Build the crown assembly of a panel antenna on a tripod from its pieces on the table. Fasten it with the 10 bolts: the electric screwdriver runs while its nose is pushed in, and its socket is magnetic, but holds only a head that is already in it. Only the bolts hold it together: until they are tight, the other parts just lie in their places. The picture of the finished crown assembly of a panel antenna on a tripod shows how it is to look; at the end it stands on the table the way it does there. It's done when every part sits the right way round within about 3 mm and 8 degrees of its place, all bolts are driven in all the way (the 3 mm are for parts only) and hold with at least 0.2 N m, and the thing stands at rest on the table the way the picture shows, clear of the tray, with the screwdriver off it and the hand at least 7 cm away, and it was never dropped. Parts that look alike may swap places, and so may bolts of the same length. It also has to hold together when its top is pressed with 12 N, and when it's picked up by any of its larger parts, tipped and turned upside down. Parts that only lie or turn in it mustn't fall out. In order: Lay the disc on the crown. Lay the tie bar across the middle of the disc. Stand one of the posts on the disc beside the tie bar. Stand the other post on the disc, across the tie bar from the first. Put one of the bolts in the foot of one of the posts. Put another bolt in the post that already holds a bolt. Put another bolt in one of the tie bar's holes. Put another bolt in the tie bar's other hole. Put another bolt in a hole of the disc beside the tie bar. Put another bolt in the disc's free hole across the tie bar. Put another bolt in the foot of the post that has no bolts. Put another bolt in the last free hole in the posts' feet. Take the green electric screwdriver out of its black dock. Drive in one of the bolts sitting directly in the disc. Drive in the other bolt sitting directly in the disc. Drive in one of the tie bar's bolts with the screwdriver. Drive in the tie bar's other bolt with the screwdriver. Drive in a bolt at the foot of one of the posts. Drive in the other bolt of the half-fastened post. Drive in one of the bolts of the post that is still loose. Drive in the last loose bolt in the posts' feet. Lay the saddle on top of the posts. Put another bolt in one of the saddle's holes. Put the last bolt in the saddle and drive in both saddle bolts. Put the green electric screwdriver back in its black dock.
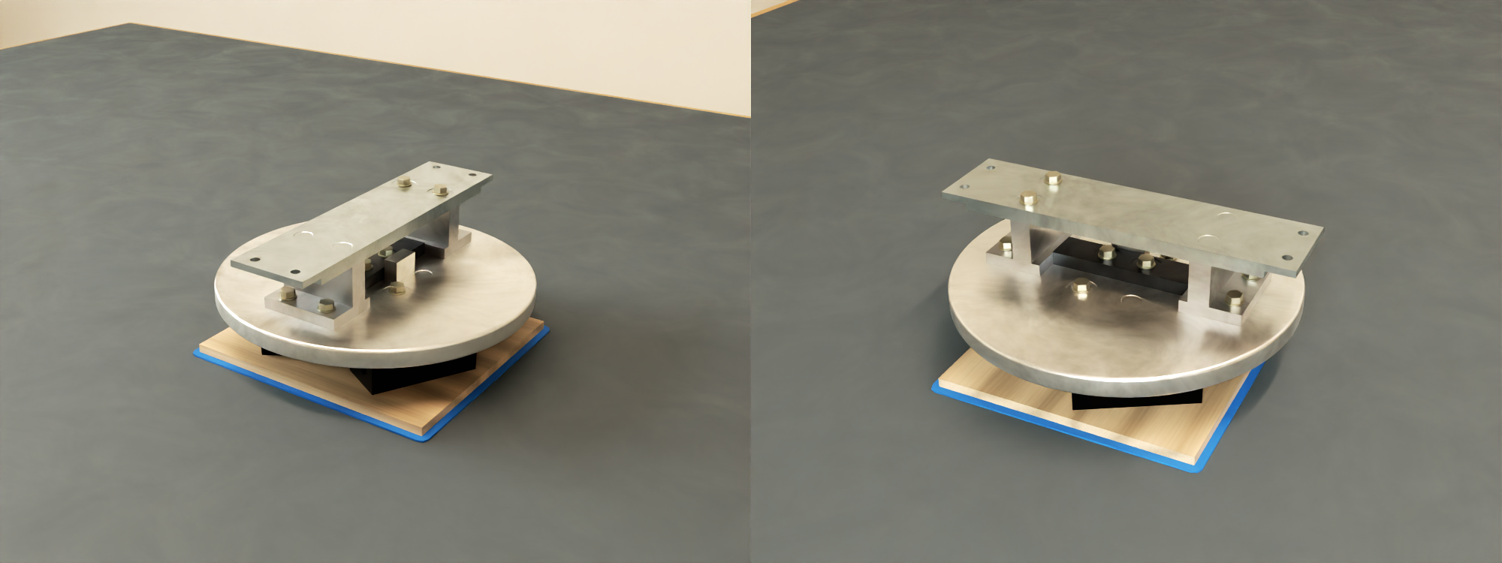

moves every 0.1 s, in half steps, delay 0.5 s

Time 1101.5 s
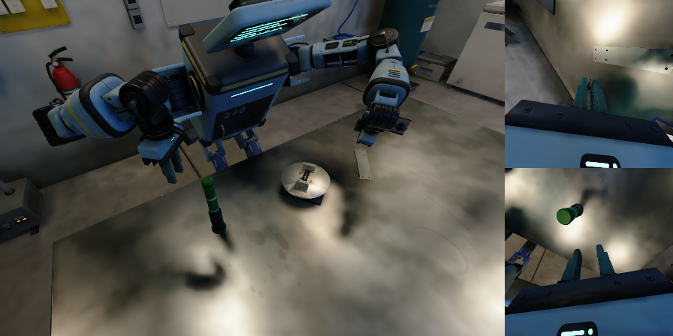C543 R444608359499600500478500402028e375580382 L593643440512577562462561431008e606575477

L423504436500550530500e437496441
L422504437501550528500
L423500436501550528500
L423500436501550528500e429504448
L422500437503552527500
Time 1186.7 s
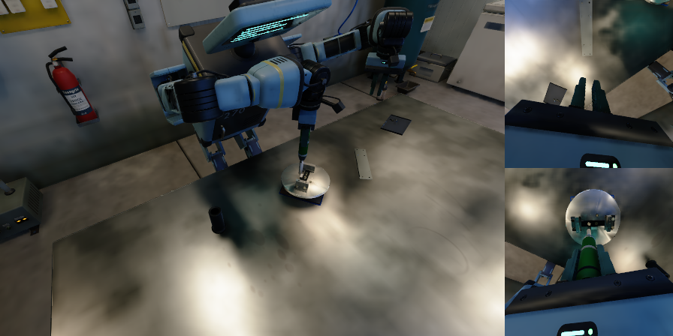C543 R534625412498600500478500402030e464566379 L602608457500600500409500542013e613579529

hold
hold
R500506500e499496502
hold
R500506500
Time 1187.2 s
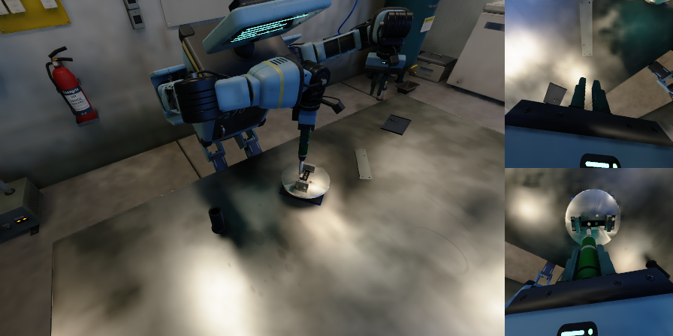C543 R534625412498600500478500402030e464566379 L602608457500600500409500542013e613579529

hold
R500508500
hold
R500508500
hold
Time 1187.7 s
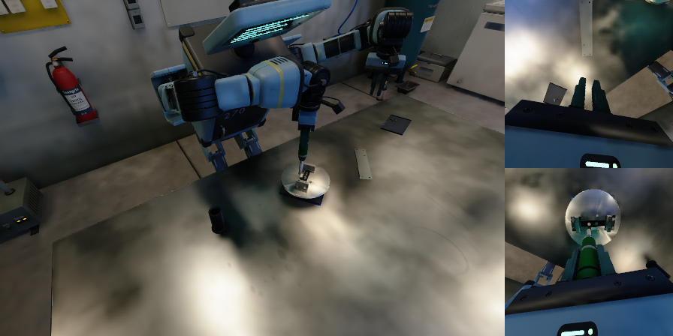C543 R534625412498600500479500402030e464566379 L602608457500600500409500542013e613580529

hold
R502508501500502500500
hold
hold
hold
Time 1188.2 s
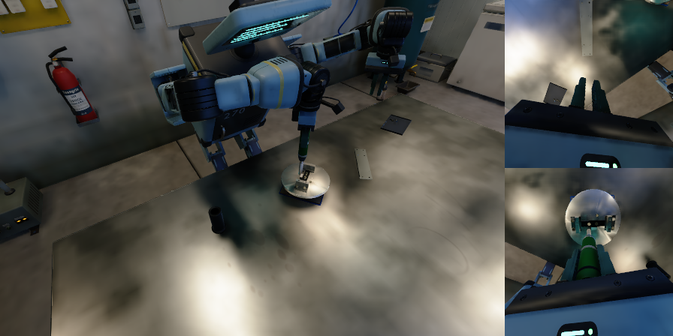C543 R534626412499600500479500402030e464566379 L602608457500600500409500542013e613580529

hold
hold
hold
hold
hold
